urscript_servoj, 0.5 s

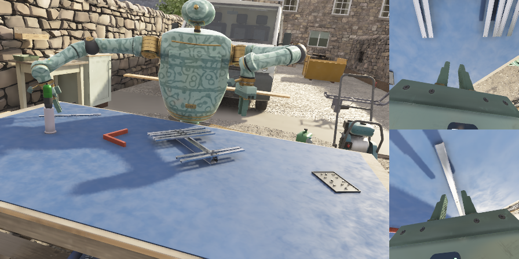R joints 126 92 -148 57 -92 97 -6, 258 -673 38, -15 31 -94, -90 -43 0, 34. L joints 115 50 -109 113 -113 94 -39, 467 230 161, 0 0 -100, -95 -32 0, 22. Torso joints 261. Base. Camera 1677 25 457, -95 1 -31, -2 100 9
servoj([2.2016, 1.6050, -2.5809, 1.0032, -1.6099, 1.6870, -0.1048]) # right
rq_move(177) # right
servoj([2.0011, 0.8799, -1.9032, 1.9768, -1.9793, 1.6468, -0.6798]) # left
rq_move(204) # left
set_torso([0.261])
set_base([0.000, 0.000, 0.0000])

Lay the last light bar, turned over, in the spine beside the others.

servoj([2.0449, 1.5474, -2.5803, 0.9808, -1.4235, 1.5660, -0.1023]) # right
